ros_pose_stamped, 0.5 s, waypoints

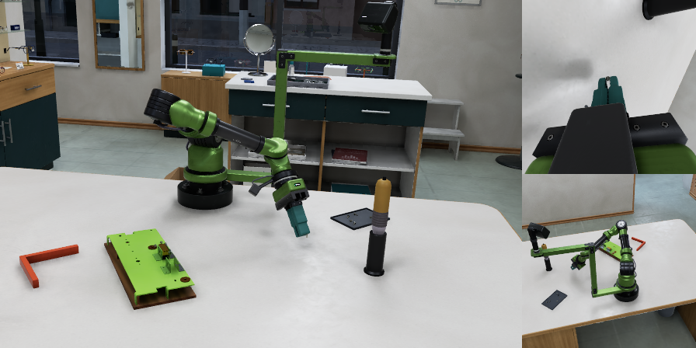R 294 311 52, 47 39 -79, 65 46 61, 6. Camera 1586 345 612, -95 -10 -31, -12 99 4
pose: {position: {x: 0.2935, y: 0.3114, z: 0.0516}, orientation: {x: 0.429, y: 0.844, z: 0.295, w: 0.129}}
gripper: {position: 0.0060}

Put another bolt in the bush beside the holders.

pose: {position: {x: 0.4027, y: 0.2312, z: 0.0577}, orientation: {x: 0.656, y: 0.717, z: 0.236, w: 0.014}}
gripper: {position: 0.0000}
